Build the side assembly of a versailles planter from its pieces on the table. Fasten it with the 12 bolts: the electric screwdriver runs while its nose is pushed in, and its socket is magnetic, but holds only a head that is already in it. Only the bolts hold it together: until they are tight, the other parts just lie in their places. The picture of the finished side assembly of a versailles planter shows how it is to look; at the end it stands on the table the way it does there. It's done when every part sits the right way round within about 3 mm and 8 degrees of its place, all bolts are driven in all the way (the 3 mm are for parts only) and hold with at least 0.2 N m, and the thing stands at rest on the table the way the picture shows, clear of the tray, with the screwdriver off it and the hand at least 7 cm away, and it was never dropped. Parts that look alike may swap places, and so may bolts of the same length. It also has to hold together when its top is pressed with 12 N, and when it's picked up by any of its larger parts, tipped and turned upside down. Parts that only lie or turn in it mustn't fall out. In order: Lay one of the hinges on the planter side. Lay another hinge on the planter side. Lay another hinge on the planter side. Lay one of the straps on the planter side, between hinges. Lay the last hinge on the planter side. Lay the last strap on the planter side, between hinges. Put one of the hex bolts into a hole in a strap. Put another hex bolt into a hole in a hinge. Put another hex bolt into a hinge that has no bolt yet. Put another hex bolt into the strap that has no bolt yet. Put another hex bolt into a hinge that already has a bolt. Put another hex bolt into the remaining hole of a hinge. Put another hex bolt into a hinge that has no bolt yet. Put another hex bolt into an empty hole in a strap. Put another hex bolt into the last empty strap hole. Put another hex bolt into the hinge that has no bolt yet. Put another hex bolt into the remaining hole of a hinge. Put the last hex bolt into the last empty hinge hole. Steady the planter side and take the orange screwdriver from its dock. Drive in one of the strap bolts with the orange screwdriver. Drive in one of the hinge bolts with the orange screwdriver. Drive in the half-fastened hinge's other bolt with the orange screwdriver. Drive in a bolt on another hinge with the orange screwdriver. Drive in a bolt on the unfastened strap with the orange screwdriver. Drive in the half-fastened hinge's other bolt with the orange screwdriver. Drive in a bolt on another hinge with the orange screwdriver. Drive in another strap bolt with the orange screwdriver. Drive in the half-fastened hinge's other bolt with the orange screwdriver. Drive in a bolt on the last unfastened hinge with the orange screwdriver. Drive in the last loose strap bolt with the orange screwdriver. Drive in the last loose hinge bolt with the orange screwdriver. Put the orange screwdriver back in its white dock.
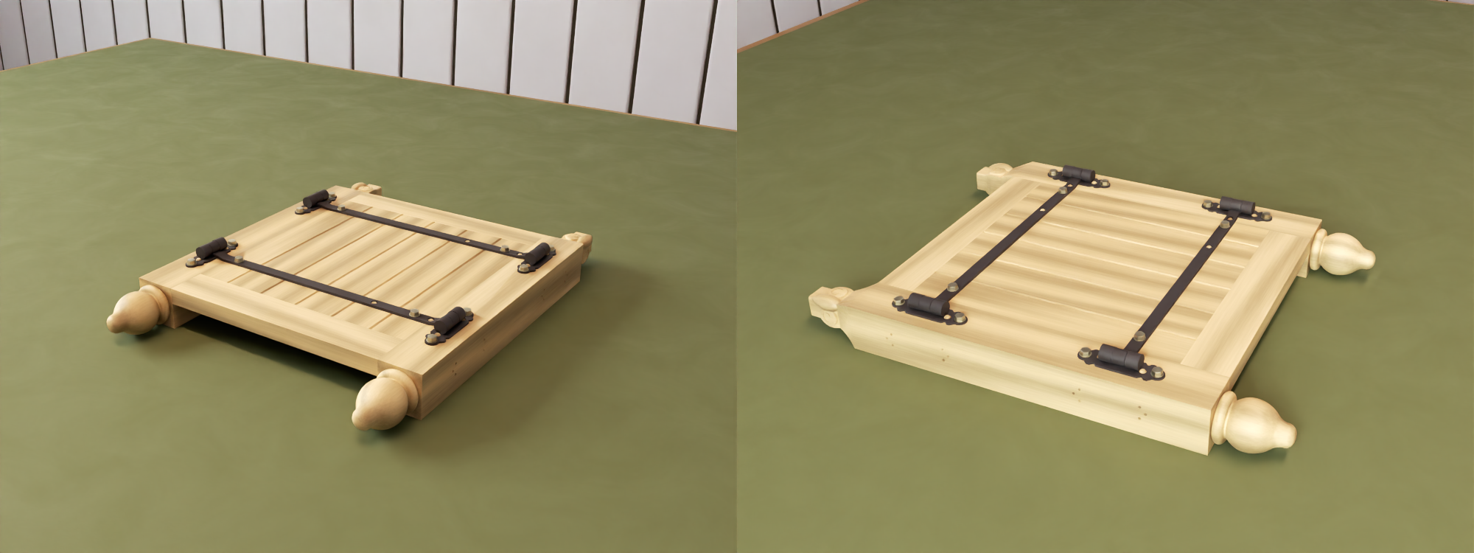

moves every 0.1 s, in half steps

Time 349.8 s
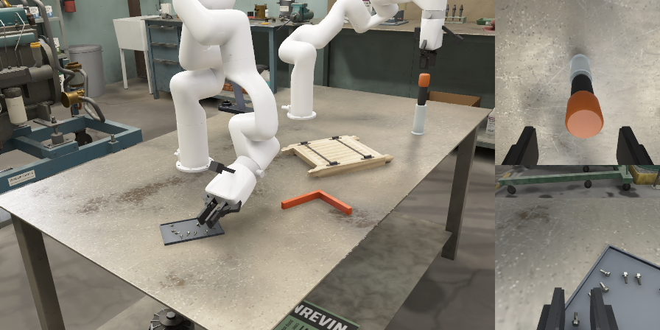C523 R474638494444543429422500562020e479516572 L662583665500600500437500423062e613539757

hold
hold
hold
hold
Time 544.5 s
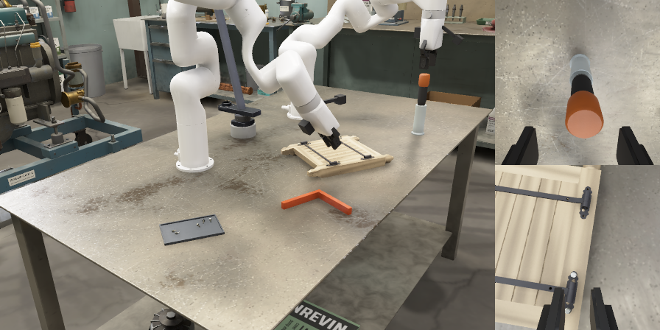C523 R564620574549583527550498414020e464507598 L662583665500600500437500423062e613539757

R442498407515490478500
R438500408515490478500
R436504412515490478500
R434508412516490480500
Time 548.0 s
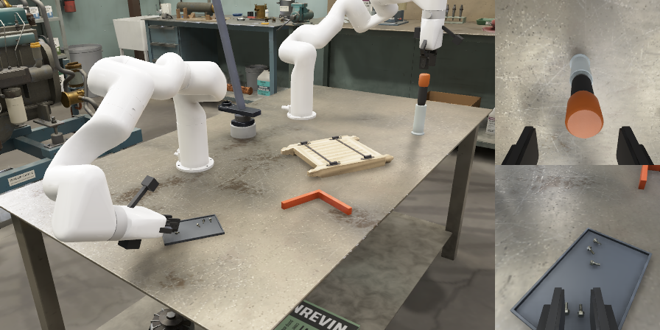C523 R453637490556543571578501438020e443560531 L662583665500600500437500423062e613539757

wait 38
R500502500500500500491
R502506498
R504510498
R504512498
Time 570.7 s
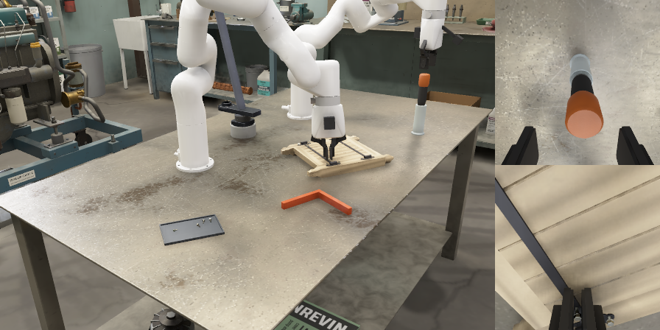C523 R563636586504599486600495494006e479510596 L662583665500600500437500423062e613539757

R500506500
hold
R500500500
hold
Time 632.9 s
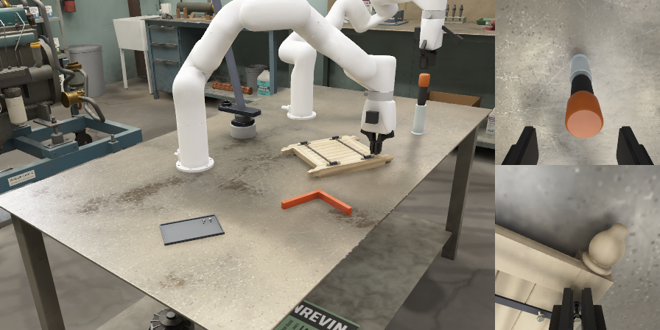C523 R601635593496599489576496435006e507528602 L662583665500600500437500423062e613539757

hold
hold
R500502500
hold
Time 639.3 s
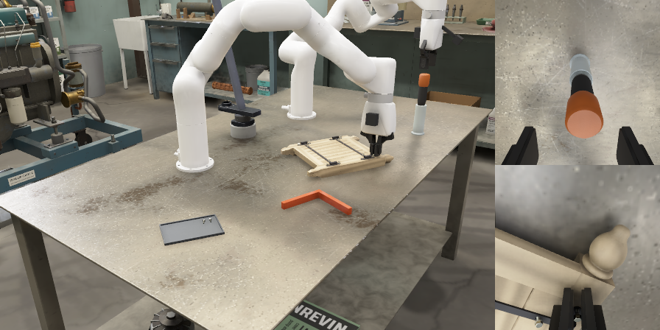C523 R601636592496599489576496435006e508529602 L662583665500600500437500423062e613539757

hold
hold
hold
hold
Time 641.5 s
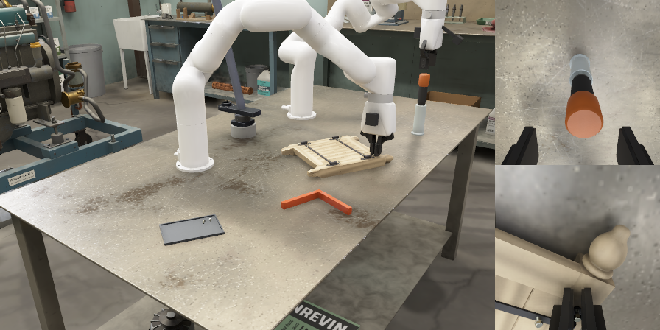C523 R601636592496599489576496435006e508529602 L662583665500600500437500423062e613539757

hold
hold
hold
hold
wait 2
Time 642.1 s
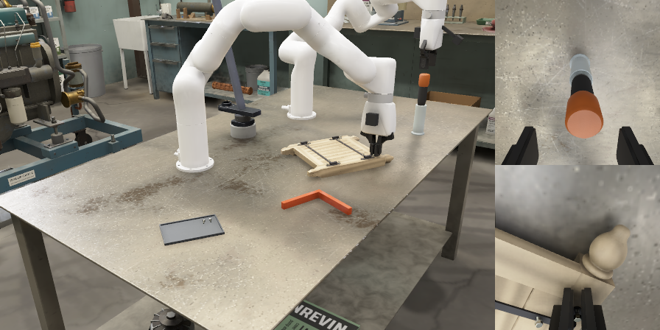C523 R601636592496599489576496435006e508529602 L662583665500600500437500423062e613539757

hold
hold
hold
hold
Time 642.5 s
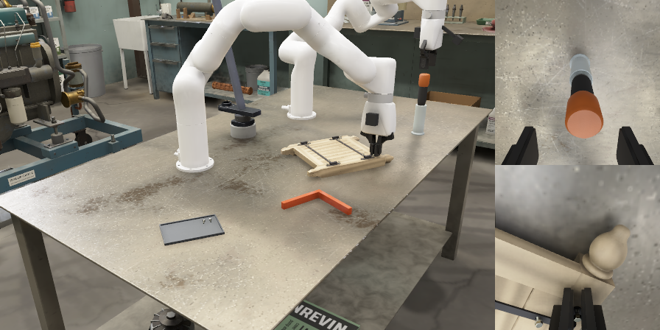C523 R601636592496599489576496435006e508529602 L662583665500600500437500423062e613539757

hold
hold
hold
hold
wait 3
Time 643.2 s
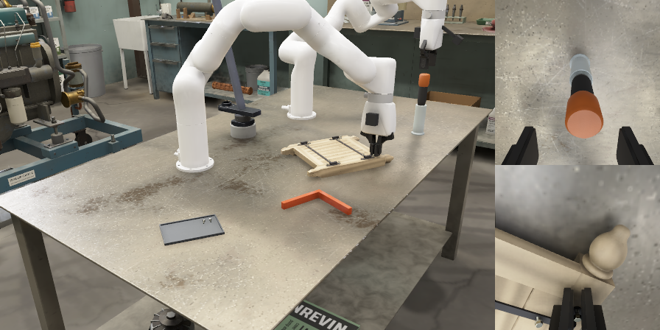C523 R601636592496599489576496435006e508529602 L662583665500600500437500423062e613539757

hold
hold
hold
hold
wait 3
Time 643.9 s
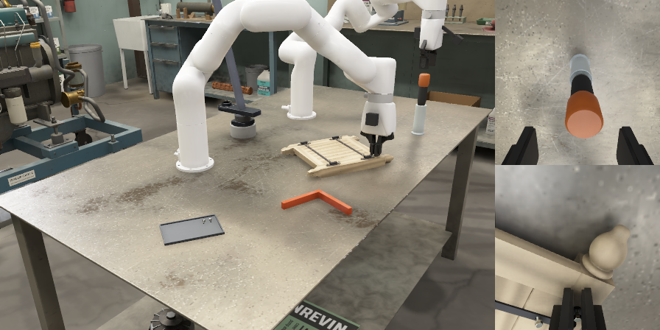C523 R601636592496599489576496435006e508529602 L662583665500600500437500423062e613539757

hold
hold
hold
hold
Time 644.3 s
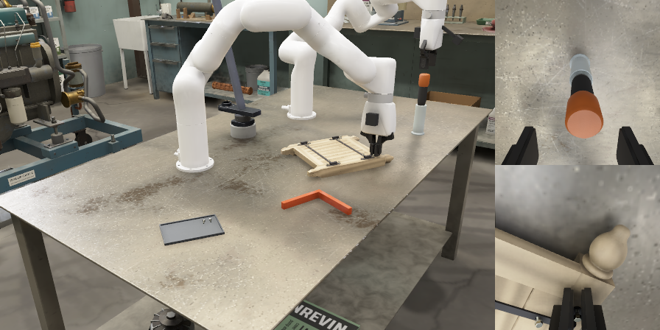C523 R601636592496599489576496435006e508529602 L662583665500600500437500423062e613539757

hold
hold
hold
hold
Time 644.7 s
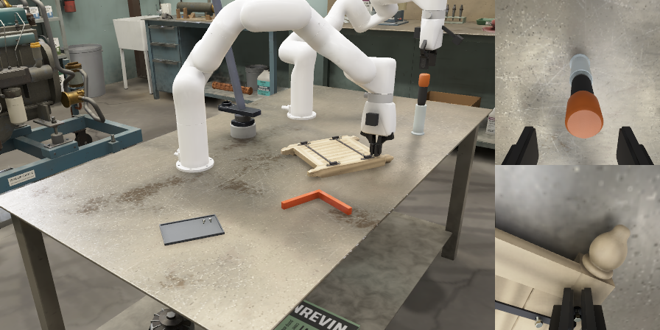C523 R601636592496599489576496435006e508529602 L662583665500600500437500423062e613539757

hold
hold
hold
hold
hold
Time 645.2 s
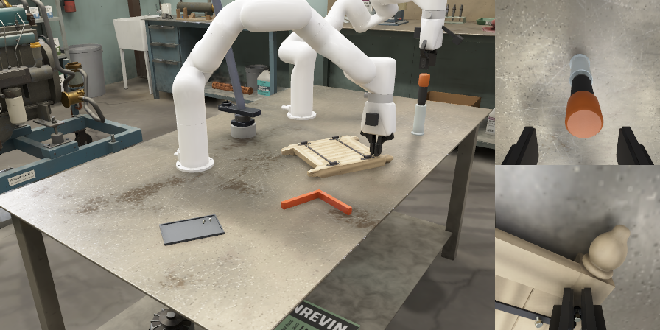C523 R601636592496599489576496435006e508529602 L662583665500600500437500423062e613539757

hold
hold
hold
R500504500500500500514
R500504500500500500508
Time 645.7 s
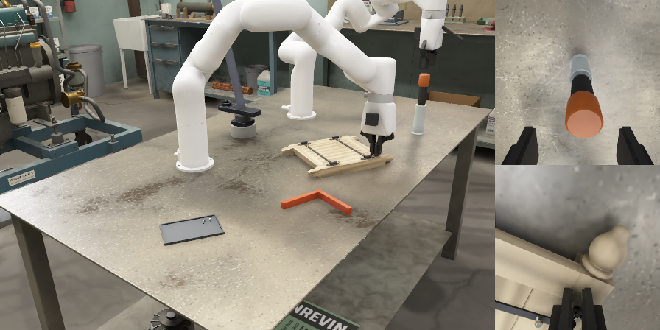C523 R602636592496599489576496435009e508529602 L662583665500600500437500423062e613539757

hold
hold
R498500502
R496488502
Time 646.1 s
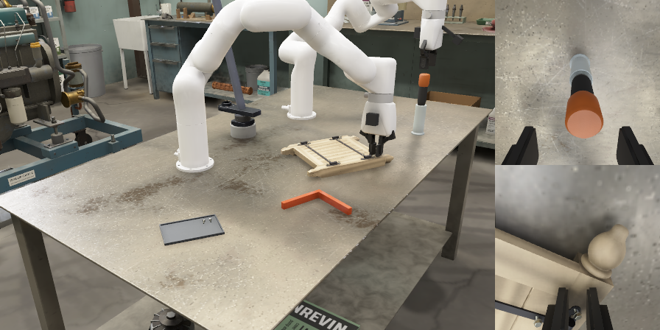C523 R602636592496599489576496435014e508529602 L662583665500600500437500423062e613539757

R492472496500504500500
R482454484500512500500
R459452467500524500500
R437460450500536500500
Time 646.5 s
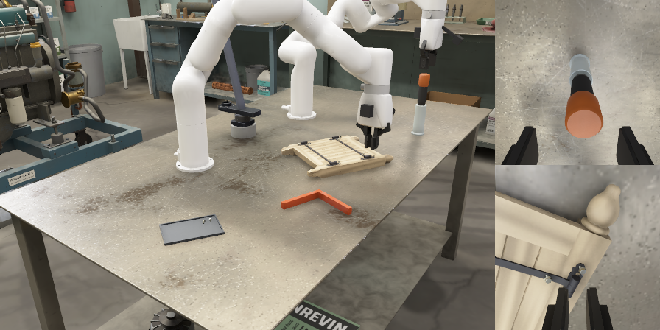C523 R597628589495599489569496428014e502524602 L662583665500600500437500423062e613539757

R425470442500544500506
R414482438500548502500
R414486436500550500500
R414492436500548500500
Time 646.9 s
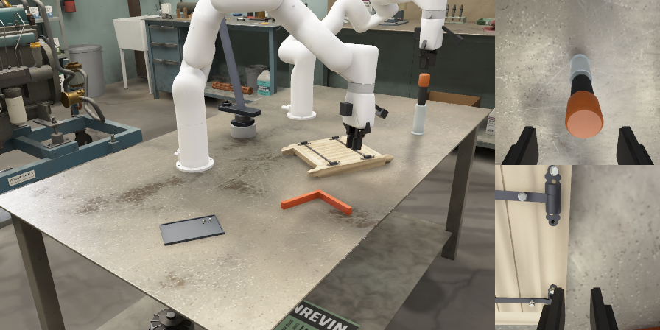C523 R578623575492599492537495407020e491515599 L662583665500600500437500423062e613539757

R410494432500550502500
R414496436502548502500
R414498436500548500500
R414498438500546500500
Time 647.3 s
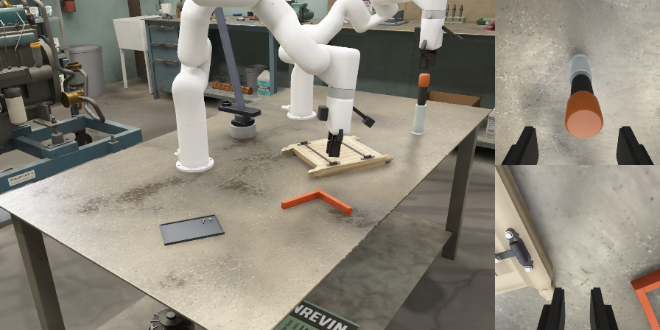C523 R559623561490599495503495400020e480511596 L662583665500600500437500423062e613539757

R409500440500546502500
R410502438500548502500
R415506442500546500500
R412504438500546500500
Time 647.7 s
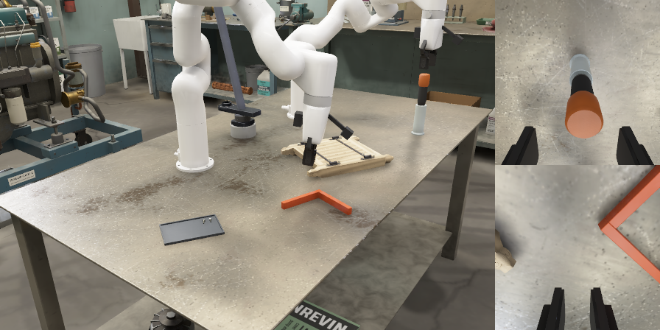C523 R540623548489599499469496405020e470508594 L662583665500600500437500423062e613539757

R412504436500546498500
R410506436498546496500
R410508436496546494500
R413508440494544492500
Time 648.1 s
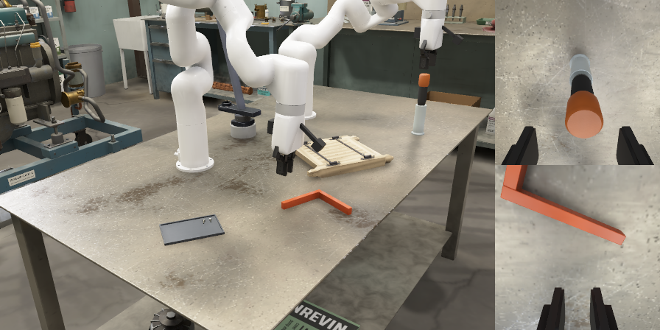C523 R522625535492600501439496421020e461507594 L662583665500600500437500423062e613539757

R406510436492546490500
R411512440490544488500
R409512440486546486500
R411512442484546486500
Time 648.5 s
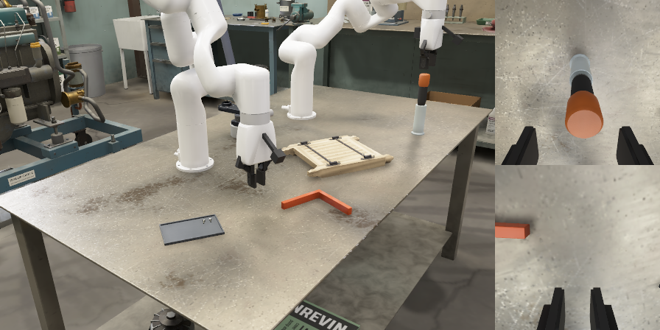C523 R502627522501600494416497446020e452506595 L662583665500600500437500423062e613539757

R407512440480546486500e466502507
R409514442476546489500
R409516442474546491500
R415520446472542493500
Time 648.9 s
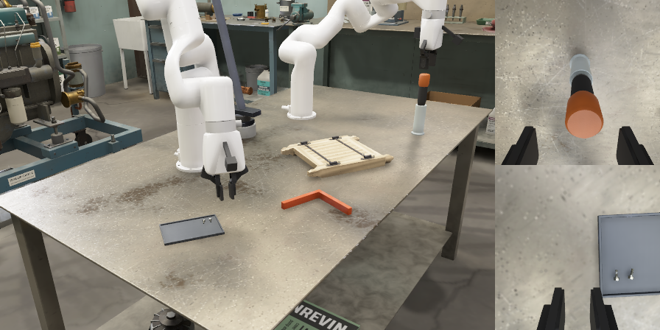C523 R483630510504597477403498477020e448506595 L662583665500600500437500423062e613539757

R427520454472536493500
R443522467478528495500
R461522477484520498500
R476520485488514500500
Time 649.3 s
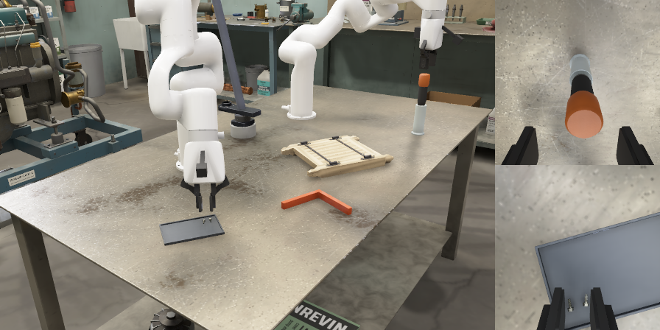C523 R473634504501593463400500495020e454507589 L662583665500600500437500423062e613539757

R486516492492508498500
R490516498
R494514502
R500508500500500500500
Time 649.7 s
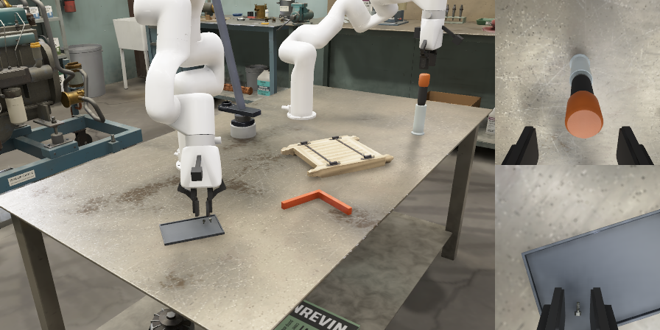C523 R470637503501592460400500499020e457508584 L662583665500600500437500423062e613539757

R500504500
hold
hold
hold
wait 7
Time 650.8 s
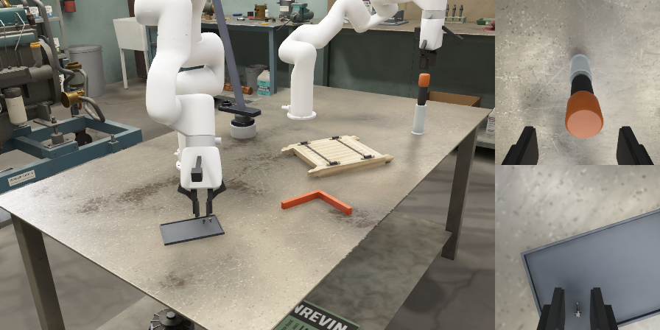C523 R471637503501592460400500499020e458508583 L662583665500600500437500423062e613539757

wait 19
R500502500500500500491
R502508498498502500500
R500516500
R498518502500500500500
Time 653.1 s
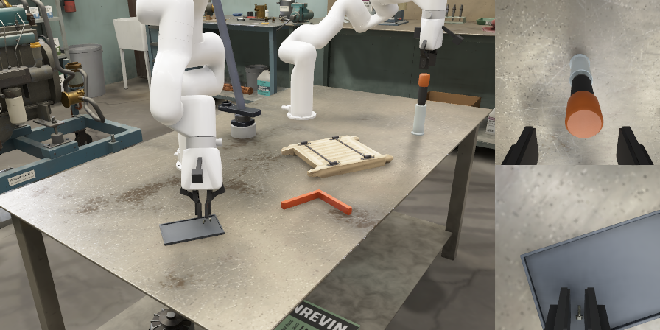C523 R471639503500591459400500500011e460509580 L662583665500600500437500423062e613539757

R494520502
R500514500
R500512502
R500506502
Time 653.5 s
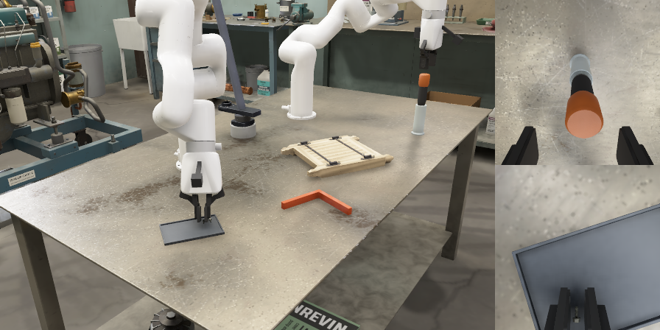C523 R470641503500592460400500500011e460510577 L662583665500600500437500423062e613539757

R500506504
R500506506
R500504502
R500504502
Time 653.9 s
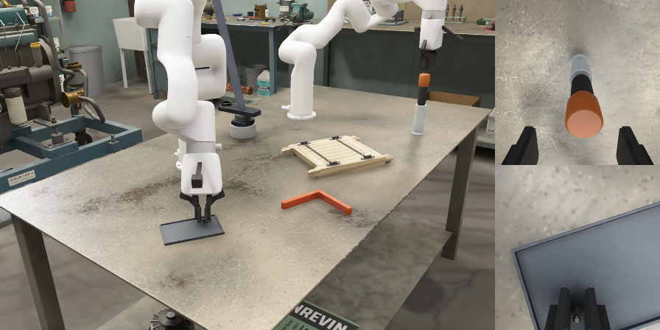C523 R470642504500591459400500500011e459511576 L662583665500600500437500423062e613539757

R500506502
hold
R502504500500500500494
R500504500500500500494
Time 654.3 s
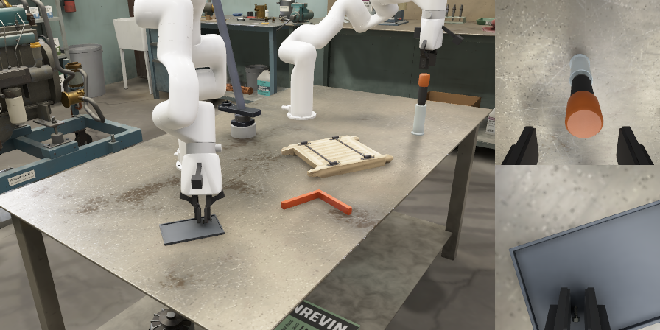C523 R470642504500591459400500500011e459511576 L662583665500600500437500423062e613539757

R500504500500500500494
hold
hold
hold
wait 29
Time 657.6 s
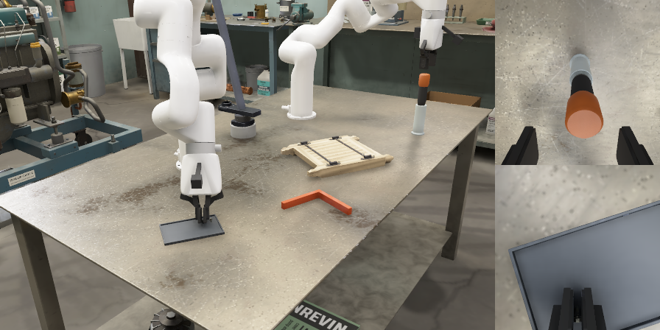C523 R470642504500591459400500500006e458511576 L662583665500600500437500423062e613539757

hold
hold
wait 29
R502502502
R502494504502502502500
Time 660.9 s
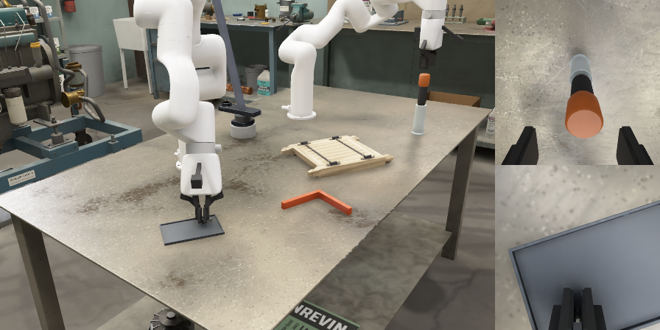C523 R470642504500591459400500500006e458511576 L662583665500600500437500423062e613539757

R500484502502506500500e519492526
R498478496498516500500
R496480494498530498500
R494490500500542500500
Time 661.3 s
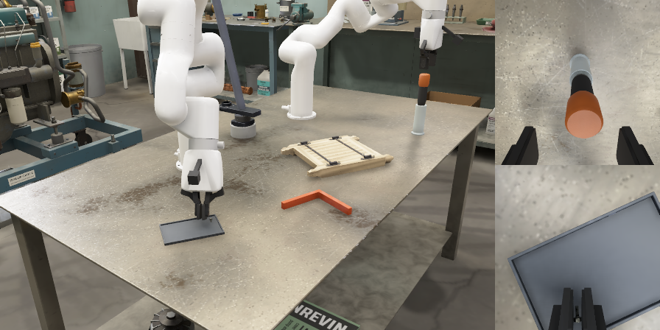C523 R470640503495591460401500512006e460509581 L662583665500600500437500423062e613539756

R490490498500554500500
R492494500500560500500
R490496498500564500500
R492498498498560500500
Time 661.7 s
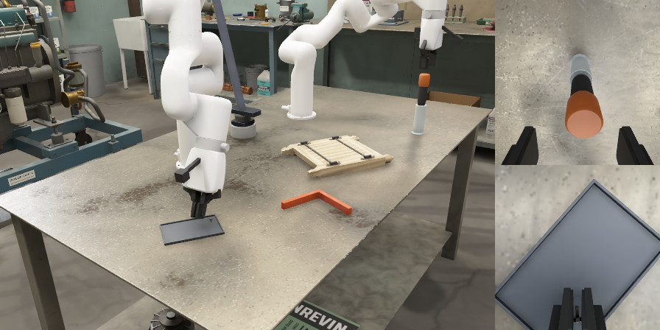C523 R468639503480592466414500551006e459508585 L662583665500600500437500423062e613539756

R492500498498554500500
R494504500500544502500
R496504500500532502500
R498506500500524500500e522504493
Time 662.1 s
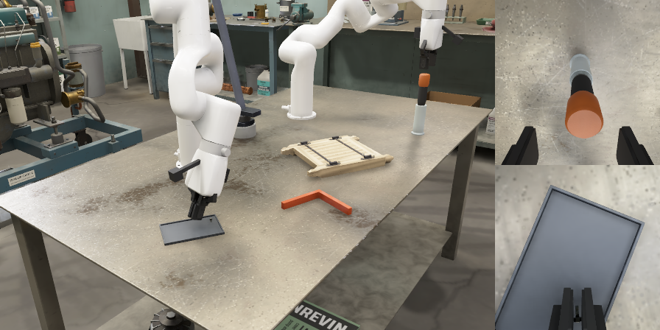C523 R466639503469591474437500578006e462508584 L662583665500600500437500423062e613539757

R496506500500516500500
R500508498500510502500
R498510498
R502510500
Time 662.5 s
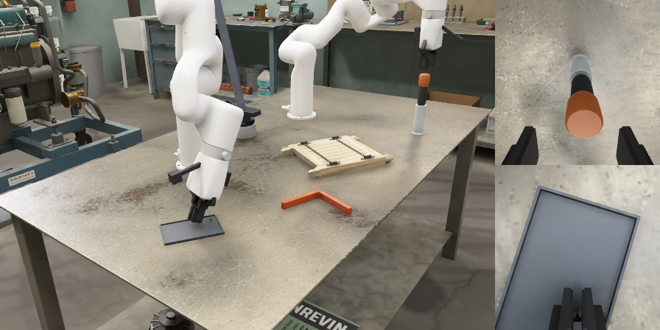C523 R466641503466591477442500582006e466509582 L662583665500600500437500423062e613539757

R498506500
R500504500
R500504500500500498506
R500504500
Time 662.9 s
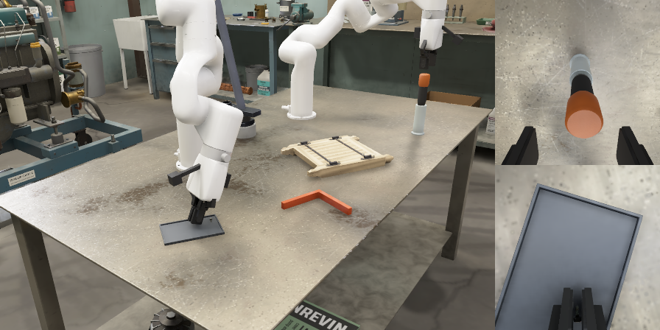C523 R466642503467591476442500582009e467510581 L662583665500600500437500423062e613539757

hold
hold
hold
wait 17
R500498500500500502500
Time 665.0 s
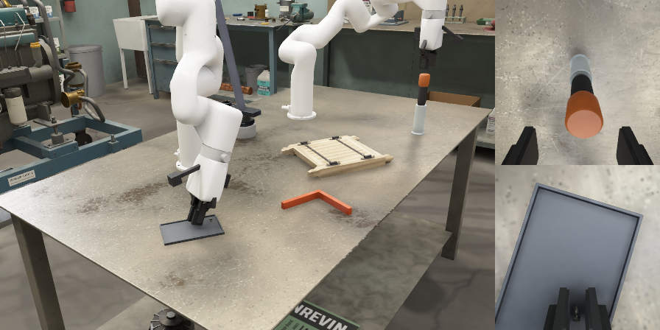C523 R466642503467592476442500582012e467510581 L662583665500600500437500423062e613539757

R500490500498500504500
R502482500494500508500
R502484502488500518500
R506490506481500528508
